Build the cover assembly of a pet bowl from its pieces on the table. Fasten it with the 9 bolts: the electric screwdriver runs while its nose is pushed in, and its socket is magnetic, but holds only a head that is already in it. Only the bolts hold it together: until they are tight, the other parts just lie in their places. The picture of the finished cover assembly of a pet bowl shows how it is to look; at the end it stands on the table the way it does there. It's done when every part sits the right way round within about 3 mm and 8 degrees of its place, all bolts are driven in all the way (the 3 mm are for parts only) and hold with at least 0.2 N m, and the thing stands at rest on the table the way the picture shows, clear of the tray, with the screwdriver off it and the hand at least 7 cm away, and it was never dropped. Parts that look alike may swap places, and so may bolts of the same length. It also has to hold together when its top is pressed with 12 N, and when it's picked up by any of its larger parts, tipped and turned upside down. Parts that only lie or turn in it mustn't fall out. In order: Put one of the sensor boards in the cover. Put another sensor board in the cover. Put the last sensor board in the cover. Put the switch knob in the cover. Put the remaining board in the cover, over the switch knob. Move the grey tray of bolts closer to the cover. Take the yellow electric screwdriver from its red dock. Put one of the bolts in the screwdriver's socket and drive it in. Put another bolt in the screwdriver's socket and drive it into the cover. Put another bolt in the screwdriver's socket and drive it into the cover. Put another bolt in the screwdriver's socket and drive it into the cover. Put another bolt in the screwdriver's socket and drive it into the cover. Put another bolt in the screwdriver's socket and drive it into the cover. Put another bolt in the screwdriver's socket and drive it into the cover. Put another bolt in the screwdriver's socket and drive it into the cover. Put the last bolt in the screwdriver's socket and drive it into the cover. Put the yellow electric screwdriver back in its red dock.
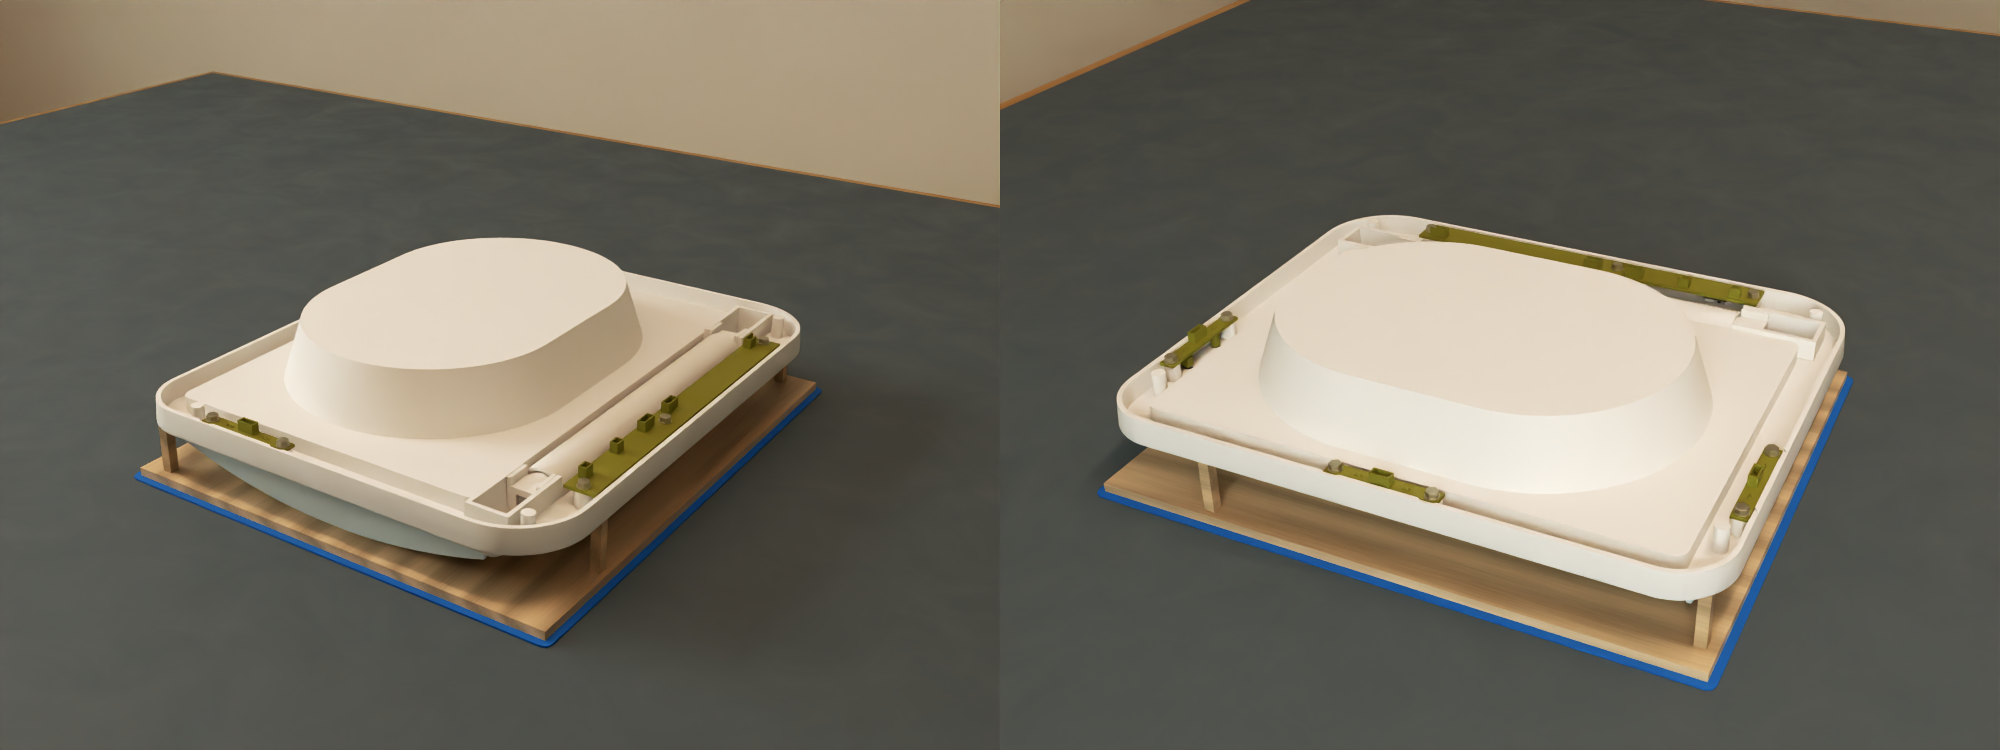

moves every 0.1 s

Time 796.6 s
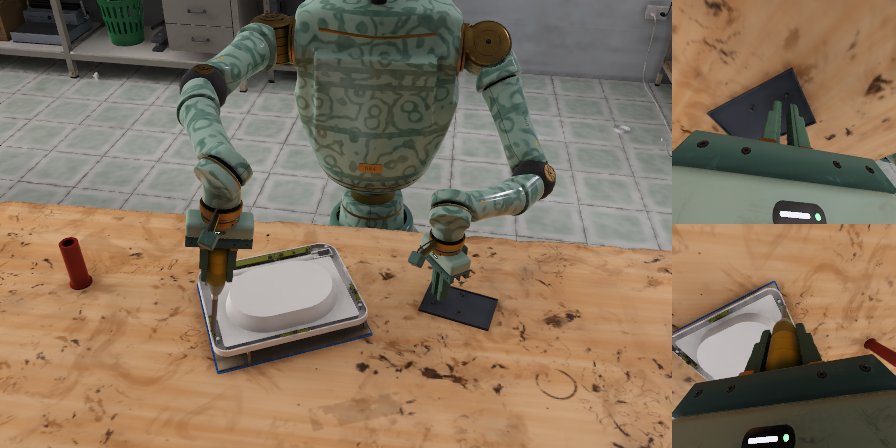C537 R450686460485599495402484487033e439629532 L557726492500600499455501589010e610685540

hold
hold
R501499501
hold
R501499501
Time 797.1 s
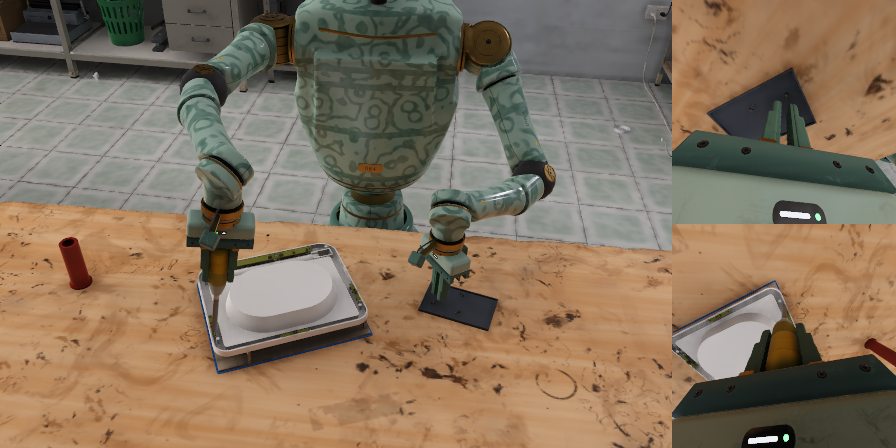C537 R450686460485599495402484487033e439629532 L557726492500600499455501589010e610685540

R501498502
R501498502
hold
R501499501
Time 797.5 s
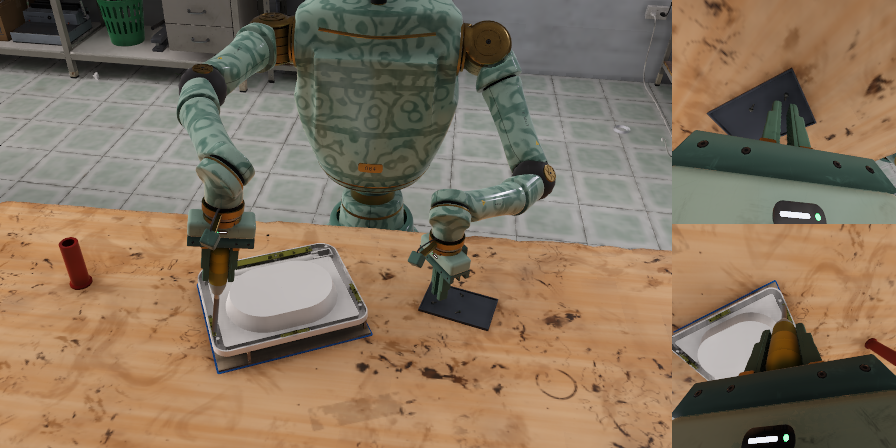C537 R450686460485599494402484487033e438628533 L557726492500600499455501589010e610685540

R502499501
R502499502501500499500
hold
R500498501501500498500
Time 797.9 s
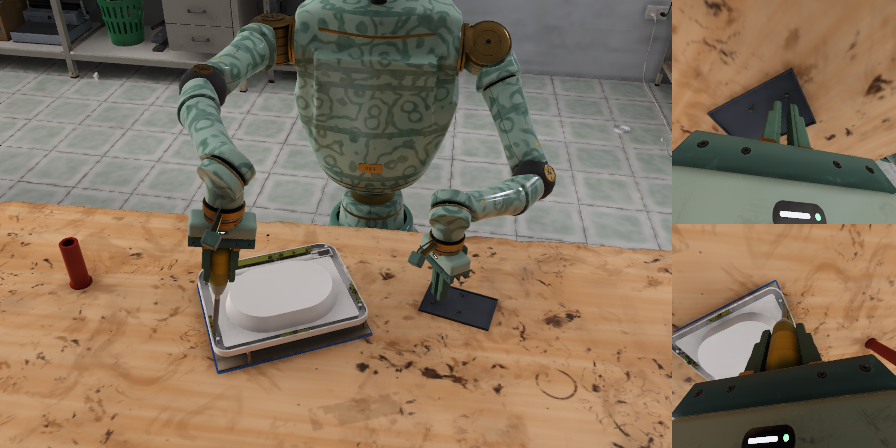C537 R451686460485599494402484487033e438628532 L557726492500600499455501589010e610685540

R498498500501500497500
R496497500502500496500
R495497499502500495500
R494498499502500494500
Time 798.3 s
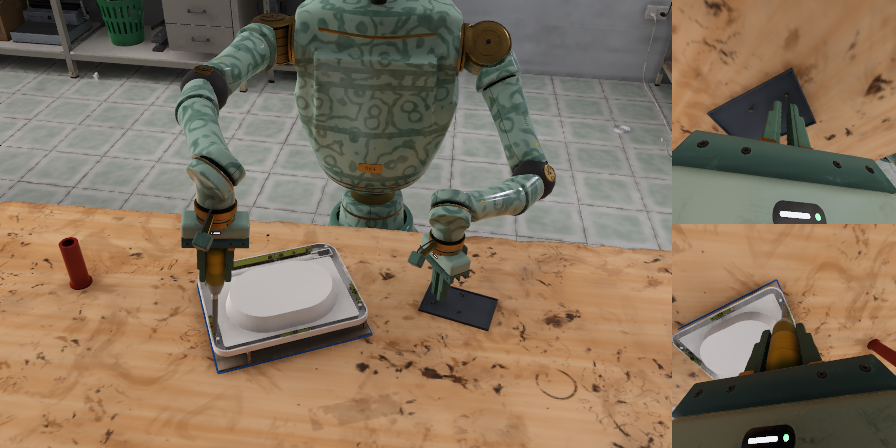C537 R449686460490599497401490486033e439629532 L557726492500600499455501589010e610685540

R494499499502500495500
R493499499502500496500
R494499499501500496500
R494499499501500497500
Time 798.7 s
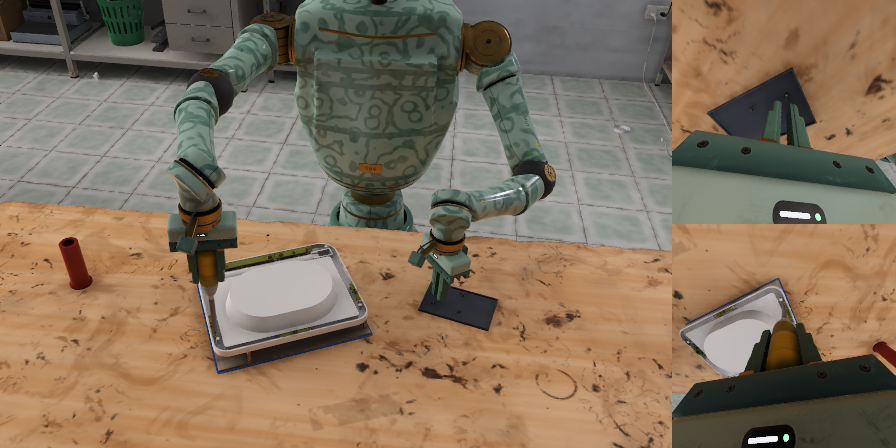C537 R446686459498600499401498486033e442630531 L557726492500600499455501589010e610685540

R495500499501500498500
hold
hold
R499501500
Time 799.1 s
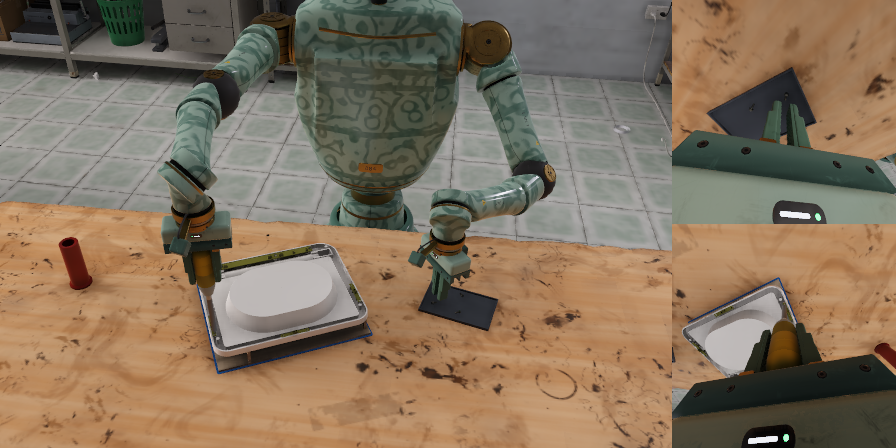C537 R445686459501600501401501486033e445630530 L557726492500600499455501589010e610685540

hold
hold
hold
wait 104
R500501500
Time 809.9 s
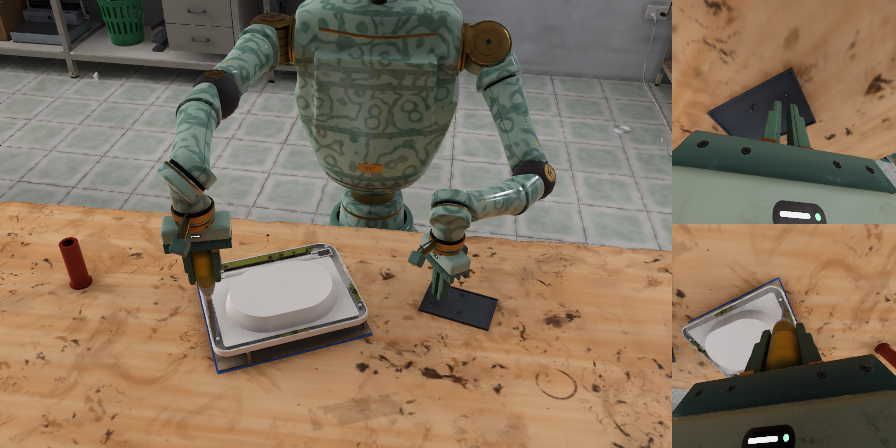C537 R445686459501600501401501486033e445630530 L557726492500600499455501589010e610685540

hold
R500500500
R500498500
R500497500
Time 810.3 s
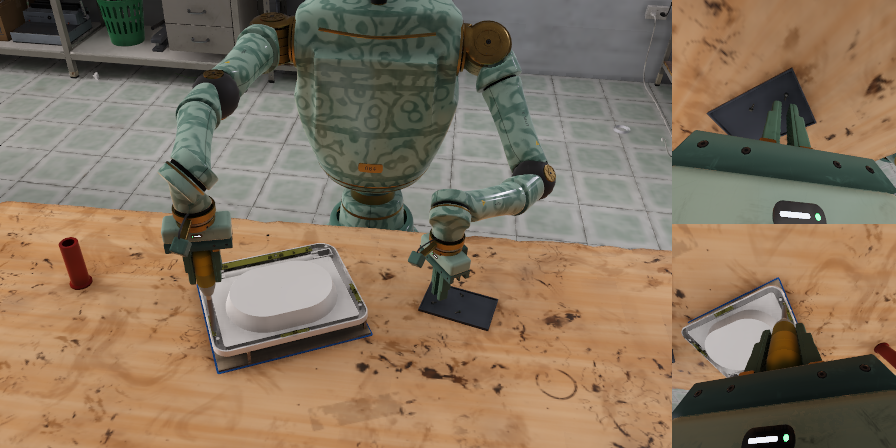C537 R445685459500600501401500486033e445630530 L557727492500600499455501589010e610685540

R500493500
R500489500
R500487500
R500488500
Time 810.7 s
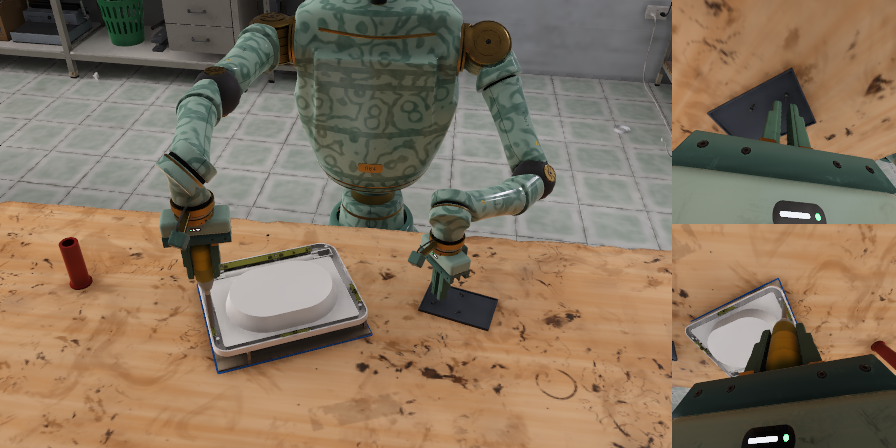C537 R445681458500600500401500486033e445629530 L557726492500600499455501589010e610685540

R500490501
R500493501
hold
hold
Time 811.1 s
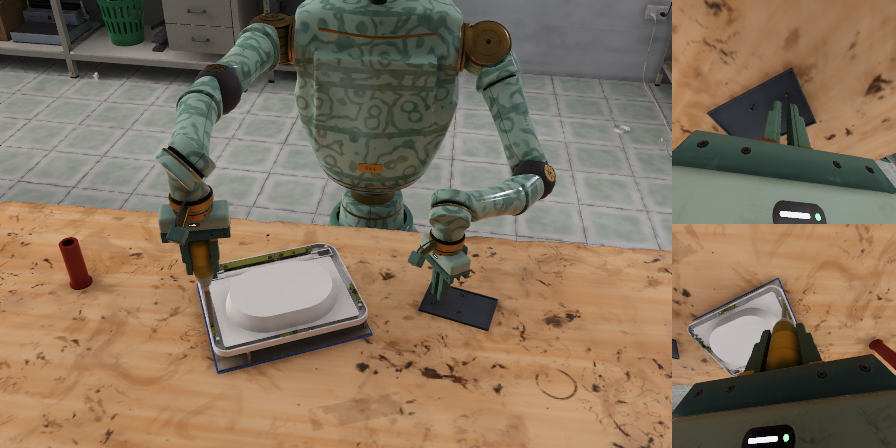C537 R445680458500600500401500486033e446627530 L557726492500600499455501589010e610685540

hold
R500498501
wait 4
R497498503500501500500 L497499500500501500500 B500500503
R492498505 L494499499 B500500506
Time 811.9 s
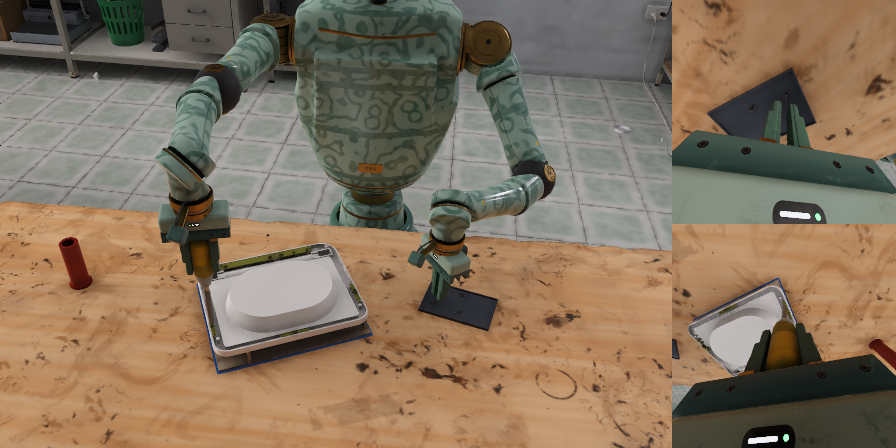C537 R445679458500600500401500486033e445627530 L557726492500600500456500590010e610685540

R488499507500502500500 L491499499500502500500 B500500510
R485499509500503500500 L488499498500503500500 B500500513
R482498511500504500500 L485500497500504500500 B500500516
R479498513500504500500 L484500497500504500500 B500500519
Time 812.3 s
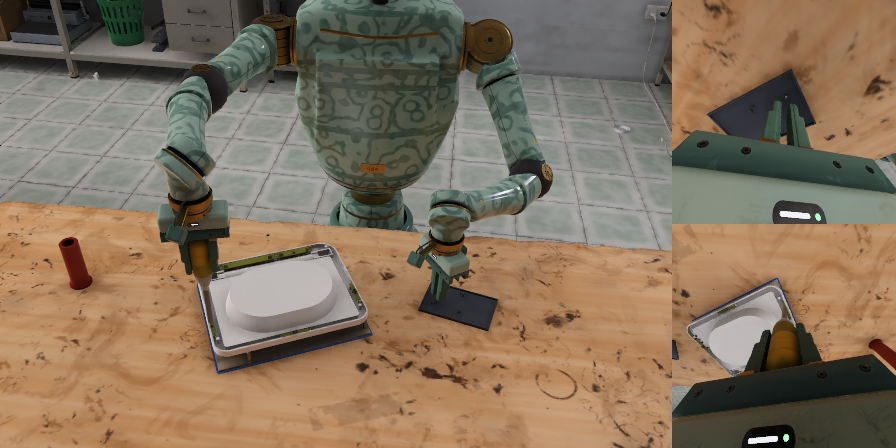C537 R445679458500600500401500487033e439627530 L557727492500600500456500590010e609685541

R478498514500504499500 L482499497499504500500 B500500520
R477498514500504499500 L482499497499504500500 B500500521
R477499513500504500500e476497512 L481499498500504500500 B500500521
R478499513500504500500 L482499497500504500500 B500500520
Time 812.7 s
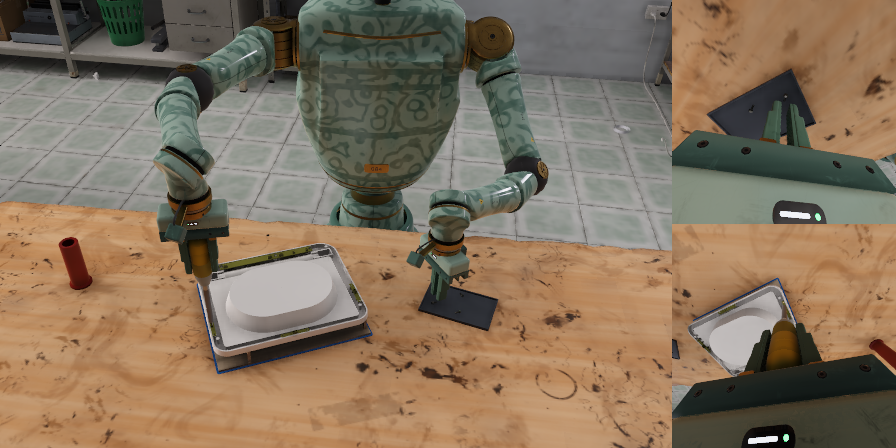C537 R445679458500600500401500486033e432627530 L557726492500600500456500590010e607684543

R479498512500504500500 L484499497500504500500 B500500519
R482498511500503500500 L485499498499503501500 B500500517
R485498510500503500500 L488500498499503501500 B500500515
R488498507 L491499499500502500500 B500500512
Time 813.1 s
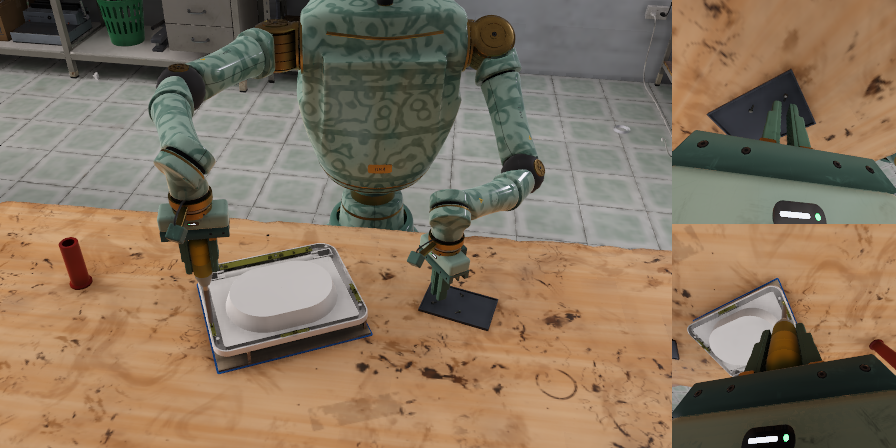C537 R445679459500600500401500486033e428627529 L557727492500600499456501590010e606684545

R492498504500501500500 L494499499500501500500 B500500507
R496499503 L497499500 B500500503
hold
hold
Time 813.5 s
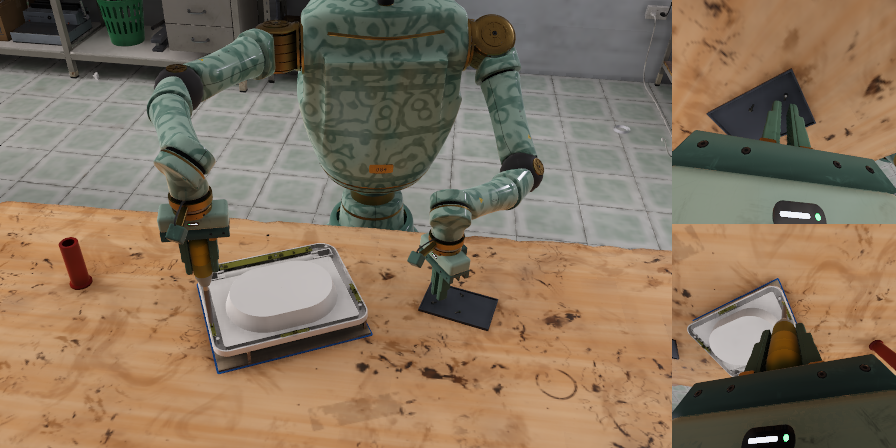C537 R445680458500600500401500486033e428627529 L557726492500600499455500589010e605684545

hold
hold
hold
hold
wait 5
